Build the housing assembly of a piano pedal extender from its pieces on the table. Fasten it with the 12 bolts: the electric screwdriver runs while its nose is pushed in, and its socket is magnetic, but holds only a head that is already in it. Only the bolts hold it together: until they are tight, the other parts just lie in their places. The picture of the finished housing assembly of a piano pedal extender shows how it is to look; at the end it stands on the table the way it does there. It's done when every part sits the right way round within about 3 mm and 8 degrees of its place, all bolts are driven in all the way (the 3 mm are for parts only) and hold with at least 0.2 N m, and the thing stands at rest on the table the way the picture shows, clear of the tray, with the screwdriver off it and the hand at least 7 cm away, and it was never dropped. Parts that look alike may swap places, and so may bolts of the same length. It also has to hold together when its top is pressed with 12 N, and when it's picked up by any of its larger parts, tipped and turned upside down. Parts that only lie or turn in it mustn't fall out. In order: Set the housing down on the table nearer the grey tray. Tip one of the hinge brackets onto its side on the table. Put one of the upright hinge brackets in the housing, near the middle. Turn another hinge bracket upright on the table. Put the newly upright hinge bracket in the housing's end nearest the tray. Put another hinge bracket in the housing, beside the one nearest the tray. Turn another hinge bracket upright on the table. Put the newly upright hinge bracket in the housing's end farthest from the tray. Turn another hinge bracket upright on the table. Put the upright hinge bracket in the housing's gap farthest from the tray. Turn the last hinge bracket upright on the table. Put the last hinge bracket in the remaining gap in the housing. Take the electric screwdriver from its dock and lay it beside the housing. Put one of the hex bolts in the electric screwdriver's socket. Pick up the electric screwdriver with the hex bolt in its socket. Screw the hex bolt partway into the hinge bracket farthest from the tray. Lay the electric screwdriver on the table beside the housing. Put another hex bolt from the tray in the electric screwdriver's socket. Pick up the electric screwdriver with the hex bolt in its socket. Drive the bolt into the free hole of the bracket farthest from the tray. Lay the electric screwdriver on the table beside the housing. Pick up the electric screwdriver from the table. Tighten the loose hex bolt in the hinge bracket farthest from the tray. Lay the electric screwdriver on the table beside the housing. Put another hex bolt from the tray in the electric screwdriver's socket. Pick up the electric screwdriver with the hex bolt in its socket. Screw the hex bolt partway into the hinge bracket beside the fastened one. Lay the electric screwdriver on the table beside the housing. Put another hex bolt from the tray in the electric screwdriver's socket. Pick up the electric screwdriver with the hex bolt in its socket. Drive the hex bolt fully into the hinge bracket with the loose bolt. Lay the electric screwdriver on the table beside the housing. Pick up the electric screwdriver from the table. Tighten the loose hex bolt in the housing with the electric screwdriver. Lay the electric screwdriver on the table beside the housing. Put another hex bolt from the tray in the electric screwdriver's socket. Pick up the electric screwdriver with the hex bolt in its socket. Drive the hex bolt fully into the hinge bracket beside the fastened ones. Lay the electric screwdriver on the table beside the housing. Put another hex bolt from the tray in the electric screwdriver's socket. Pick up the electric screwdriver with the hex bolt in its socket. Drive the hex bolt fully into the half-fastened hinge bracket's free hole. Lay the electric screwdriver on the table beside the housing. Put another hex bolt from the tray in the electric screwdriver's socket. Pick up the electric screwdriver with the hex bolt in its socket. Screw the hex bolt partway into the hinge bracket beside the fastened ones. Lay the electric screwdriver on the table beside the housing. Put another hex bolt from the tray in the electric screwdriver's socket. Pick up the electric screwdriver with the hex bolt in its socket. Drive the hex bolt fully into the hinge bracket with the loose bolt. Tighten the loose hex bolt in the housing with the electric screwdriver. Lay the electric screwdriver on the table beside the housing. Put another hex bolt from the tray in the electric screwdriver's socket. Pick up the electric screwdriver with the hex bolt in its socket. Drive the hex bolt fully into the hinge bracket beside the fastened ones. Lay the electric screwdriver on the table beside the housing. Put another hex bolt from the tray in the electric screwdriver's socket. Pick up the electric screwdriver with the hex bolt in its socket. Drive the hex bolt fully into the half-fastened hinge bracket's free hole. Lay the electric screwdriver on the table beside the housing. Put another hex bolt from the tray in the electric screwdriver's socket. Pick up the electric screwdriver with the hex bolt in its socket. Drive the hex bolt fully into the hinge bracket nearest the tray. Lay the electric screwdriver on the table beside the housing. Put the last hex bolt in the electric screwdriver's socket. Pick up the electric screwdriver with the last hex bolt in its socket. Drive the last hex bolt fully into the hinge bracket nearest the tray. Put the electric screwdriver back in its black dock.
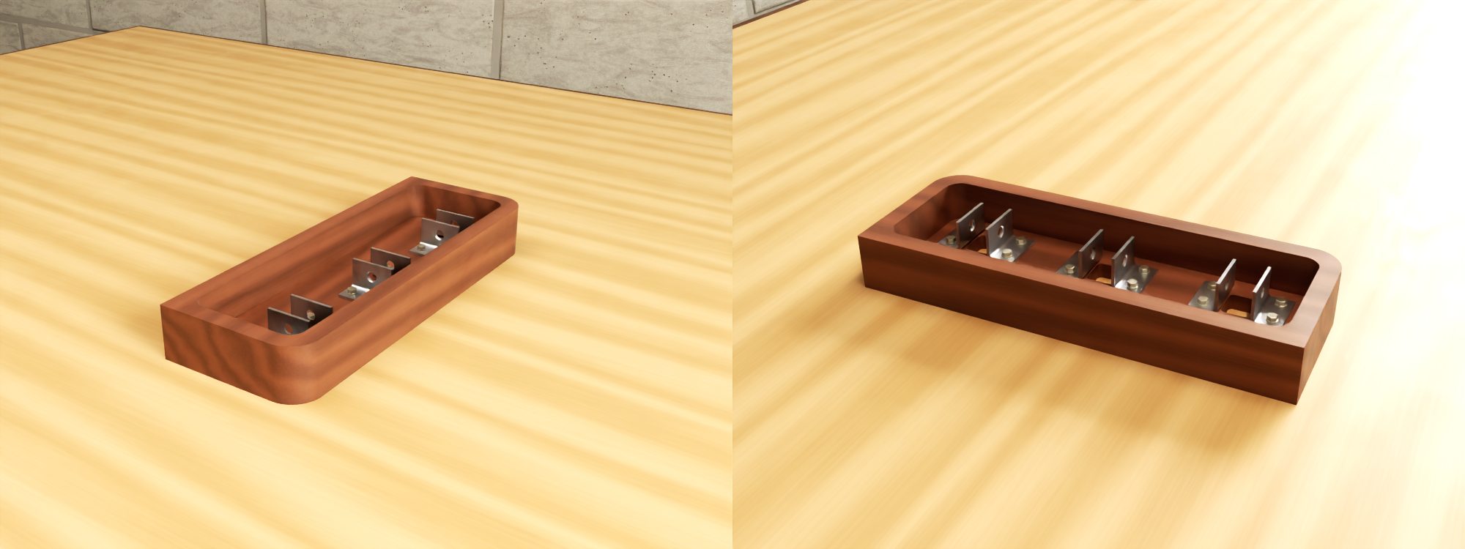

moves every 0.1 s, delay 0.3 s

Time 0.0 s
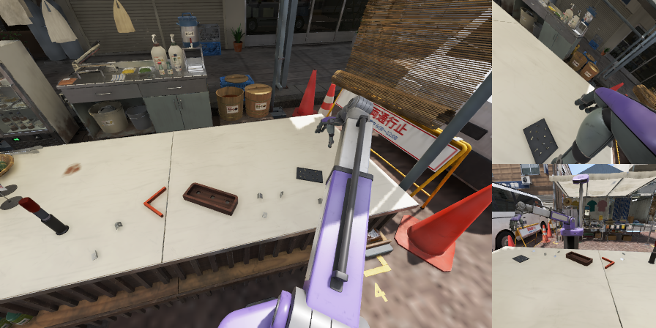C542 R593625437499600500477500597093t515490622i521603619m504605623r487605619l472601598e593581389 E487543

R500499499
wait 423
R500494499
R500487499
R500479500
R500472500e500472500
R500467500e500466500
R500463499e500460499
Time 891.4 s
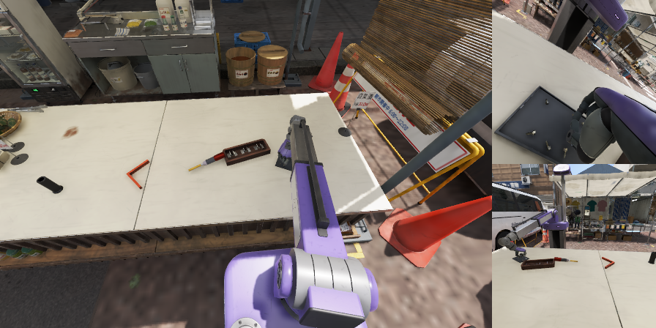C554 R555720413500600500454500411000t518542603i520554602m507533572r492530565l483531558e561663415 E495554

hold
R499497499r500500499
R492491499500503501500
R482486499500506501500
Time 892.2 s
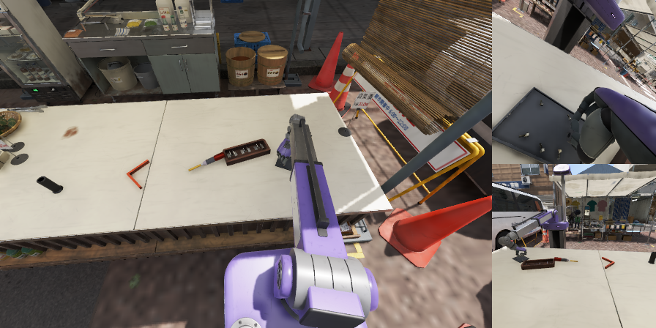C554 R552718412499600500451499413000t518542603i520554602m507533574r492529567l483531559e560661414 E495554

R444492494500525502500m500500501
R444494493500527502500
R444495492501528503500
R443495491501529503500
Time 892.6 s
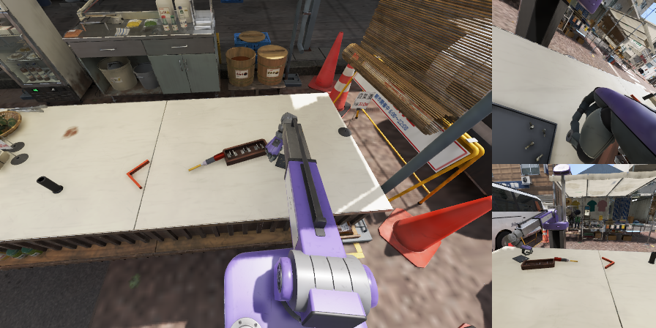C554 R534713411499600500434499425000t518542603i520554602m507533574r492529567l483531559e549657410 E495554

R443495489501531503500
R443496488501532502500
R444497490502533502500
R443498492502533502500
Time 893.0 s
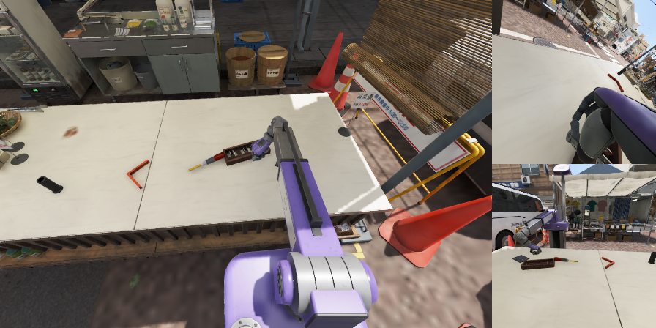C554 R513711409497600500412498453000t518542603i520554602m507533575r492529567l483531559e537655400 E495554

R443499492502534503500
R444500491502534502500
R445500491503533502500
R444500491503533502500
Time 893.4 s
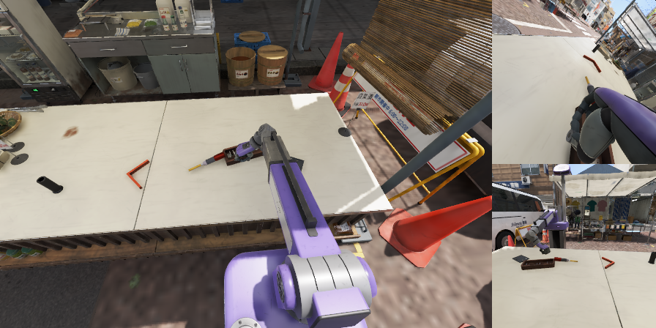C554 R491710405497600502400497493000t518542603i520554602m507533575r492529567l483531559e523654385 E495554

R444500493503532502500
R443501494502532501500
R442502494503531500500
R442504492503529500500
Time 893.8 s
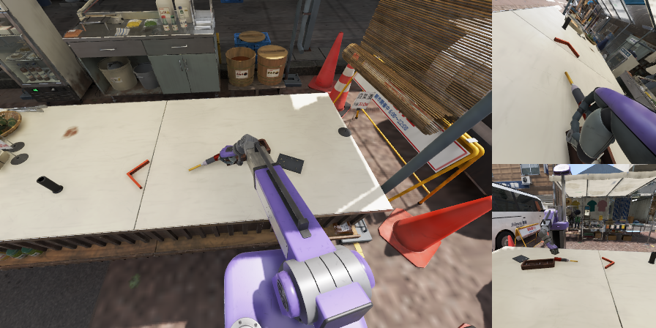C554 R470711403498600505407496536000t518543603i520554602m507533575r492529567l483531559e505654370 E495554

R441505493503527501500
R441507494503526501500
R442508496503524501500
R446510495502521500500
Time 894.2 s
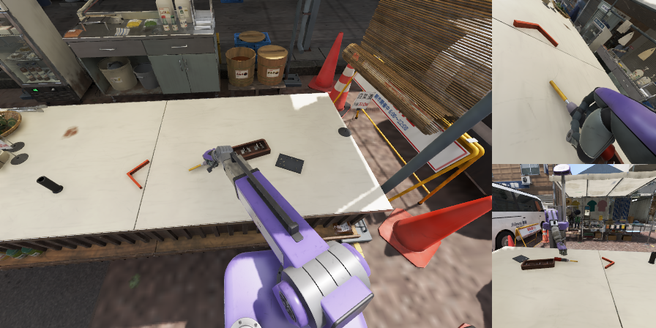C554 R449712400501600507428496570000t518543603i520554602m507533575r492529567l483531559e483655359 E495554

R452512495502518500500
R461513494502514500500
R474515495501510500500
R485516496500506500500
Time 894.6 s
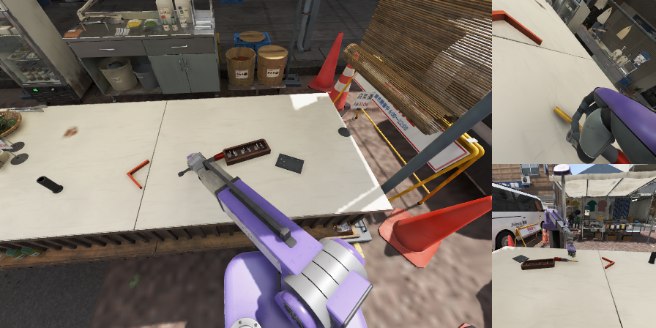C554 R427716399503600508454494589000t518543603i520553602m507533575r492529567l483531559e458659353 E495554

R494511498
hold
hold
R501499500
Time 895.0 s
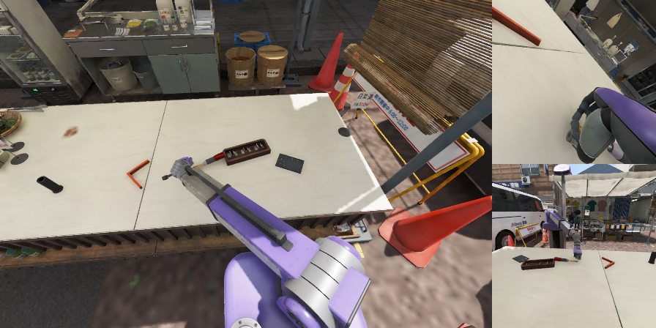C554 R416722397505599509468493594000t518543603i520553602m507533575r492529567l483531559e443665351 E495554

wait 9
R501500501
R501502503501500501500
R502504505
R504505504
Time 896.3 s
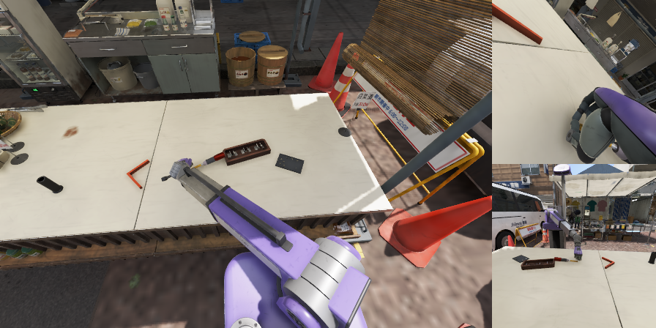C554 R415723397505599509468493595000t518543603i520553602m507533575r492529567l483531559e442666351 E495554

R504503503
R503501501
hold
R501498500
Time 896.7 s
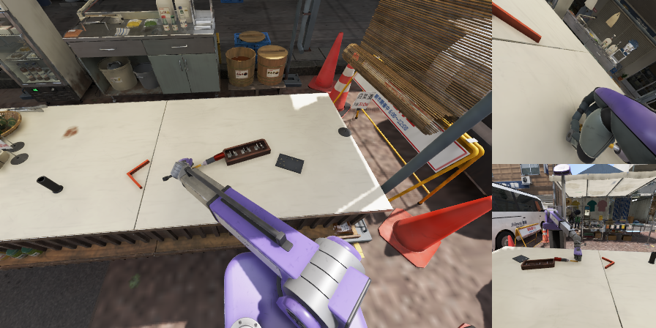C554 R416725398505599510468492595000t518543603i520553602m507533575r492529567l483531559e443668352 E495554

hold
hold
R501500499
R502500500
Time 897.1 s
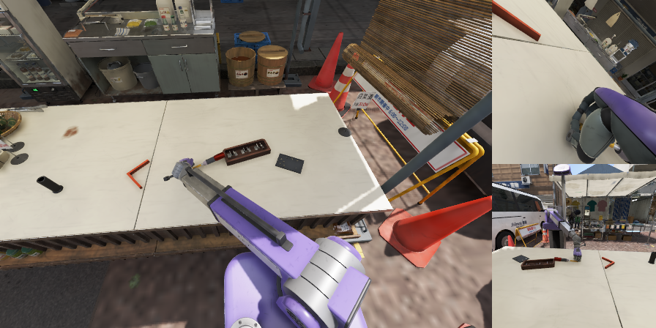C554 R416725399505599510468492595000t518543603i520553602m507533575r492529567l483531559e443668352 E495554

R503499500
hold
R502499500
R502499501
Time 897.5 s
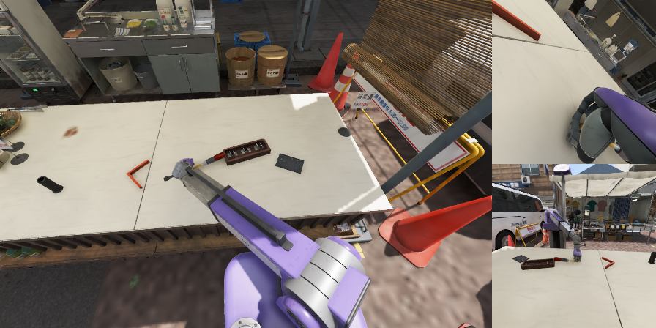C554 R417725399505599510468492595000t518543603i520553602m507533575r492529567l483531559e443668352 E495554

R502499501500498500500
R502499501500496500500
R502499501501494500500
R502499500501493500500
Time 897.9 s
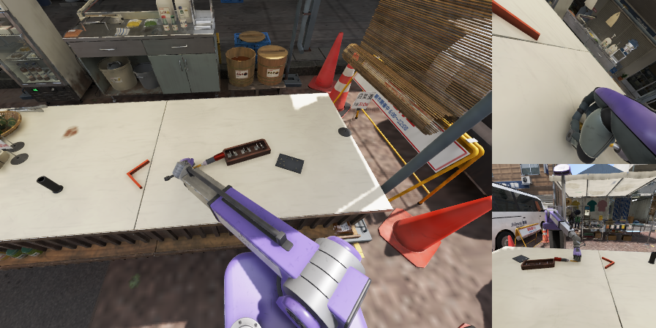C554 R417725399505599510468492594000t518543603i520553602m507533575r492529567l483531559e444668352 E495554

R502499499502492500500
R502499499503494500500
R501499499503496500500
R501499500503499498500
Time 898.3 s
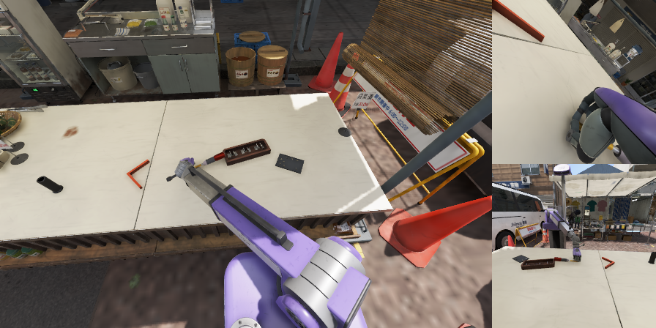C554 R417725399504599511461492592000t518543603i520553602m507533575r492529567l483531559e446668353 E495554

R501499500502500496500
R501499500499502494500
R501499500494503492500
R501499501489504490500
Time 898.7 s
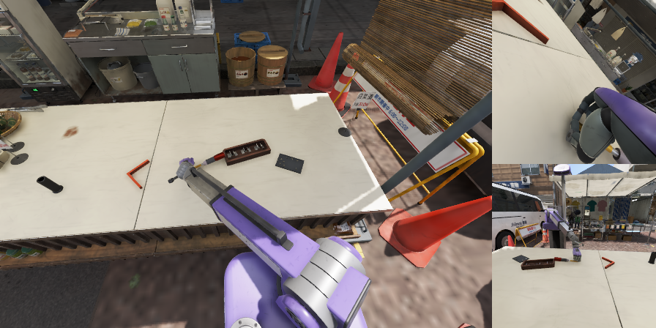C554 R418725399505599515456489589000t518543603i520554602m507533575r492529567l483531559e447669352 E495554

R500499501487504490500
R500499501486504491500
R501498501486503493500
R501498501486503494500
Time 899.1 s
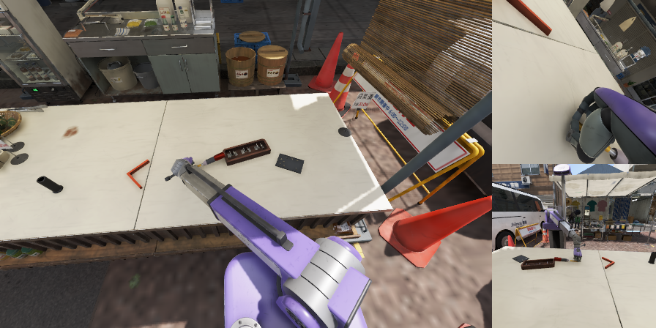C554 R418725399516598506459501591000t518543603i520554602m507533575r492529567l483531559e443667354 E495554

R501499501486504494500
R501499501487504494500
R501498501487503494500
R501498500491502496500
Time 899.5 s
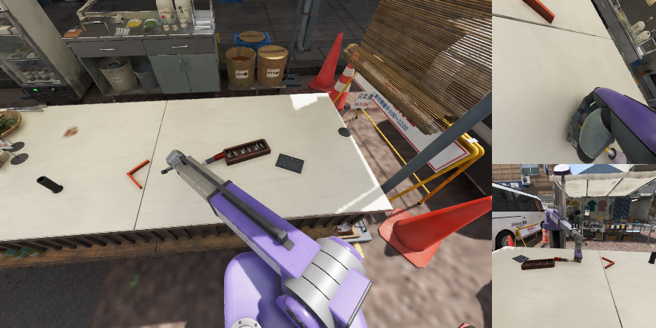C554 R418725399525596487464522591000t518543603i520554602m507533575r492529567l483531559e437663363 E495554

R501499500495502498500r500500499
R501499500502500504500t500501500i500499500l500500501
R501499499509499509500t500499500i500501500r499500500l500500499
R502498498511498512500r499500500l500500499
